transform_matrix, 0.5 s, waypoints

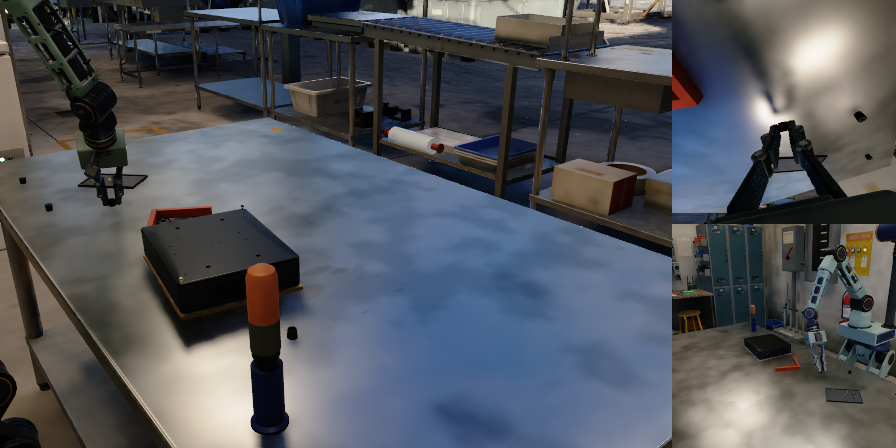R 482 118 35, 16 48 -87, -95 32 1, 15. Base. Camera 83 -1298 532, 55 74 -38, 80 -59 -1
matrix: -0.284 -0.946 0.156 0.482 -0.817 0.324 0.477 0.118 -0.502 0.008 -0.865 0.035; gripper: 0.015
base: 0.000 0.000 0.000

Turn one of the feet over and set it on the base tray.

matrix: -0.334 -0.942 -0.033 0.487 -0.940 0.335 -0.066 0.124 0.073 0.009 -0.997 0.032; gripper: 0.009
